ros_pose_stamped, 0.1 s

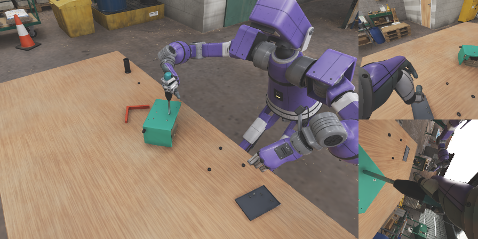R 552 -248 275, 89 29 -34, -31 95 0, 0, tips 65 96 78, 21 35 85, 5 31 77, -12 23 56. L 500 237 258, -18 -39 -90, -97 22 9, 13, tips 17 -27 106, 18 -66 108, 7 -44 74, -10 -40 66. Base. Camera 997 476 845, -45 -61 -65, -80 60 0
right_pose: {position: {x: 0.5524, y: -0.2478, z: 0.2747}, orientation: {x: -0.131, y: 0.809, z: 0.089, w: 0.566}}
right_gripper: {position: 0.0000}
right_thumb: {thumb_x: 0.0648, thumb_y: 0.0962, thumb_z: 0.0781}
right_index: {index_x: 0.0205, index_y: 0.0355, index_z: 0.0847}
right_middle: {middle_x: 0.0046, middle_y: 0.0311, middle_z: 0.0770}
right_ring: {ring_x: -0.0116, ring_y: 0.0227, ring_z: 0.0563}
left_pose: {position: {x: 0.5005, y: 0.2367, z: 0.2579}, orientation: {x: 0.617, y: -0.755, z: 0.099, w: 0.197}}
left_gripper: {position: 0.0127}
left_thumb: {thumb_x: 0.0174, thumb_y: -0.0272, thumb_z: 0.1064}
left_index: {index_x: 0.0177, index_y: -0.0659, index_z: 0.1081}
left_middle: {middle_x: 0.0066, middle_y: -0.0439, middle_z: 0.0741}
left_ring: {ring_x: -0.0101, ring_y: -0.0400, ring_z: 0.0656}
base: {forward: 0.0000, left: 0.0000, turn_left: 0.000}

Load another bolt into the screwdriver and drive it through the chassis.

right_pose: {position: {x: 0.5507, y: -0.2449, z: 0.2747}, orientation: {x: -0.132, y: 0.810, z: 0.089, w: 0.565}}
right_thumb: {thumb_x: 0.0642, thumb_y: 0.0955, thumb_z: 0.0796}
right_index: {index_x: 0.0210, index_y: 0.0353, index_z: 0.0756}
right_middle: {middle_x: 0.0048, middle_y: 0.0327, middle_z: 0.0688}
right_ring: {ring_x: -0.0113, ring_y: 0.0272, ring_z: 0.0508}
left_pose: {position: {x: 0.5004, y: 0.2367, z: 0.2579}, orientation: {x: 0.617, y: -0.755, z: 0.098, w: 0.197}}
left_gripper: {position: 0.0124}
left_thumb: {thumb_x: 0.0173, thumb_y: -0.0271, thumb_z: 0.1064}
left_index: {index_x: 0.0177, index_y: -0.0661, index_z: 0.1081}
left_middle: {middle_x: 0.0065, middle_y: -0.0442, middle_z: 0.0736}
left_ring: {ring_x: -0.0101, ring_y: -0.0403, ring_z: 0.0651}
base: {forward: 0.0000, left: 0.0001, turn_left: 0.000}
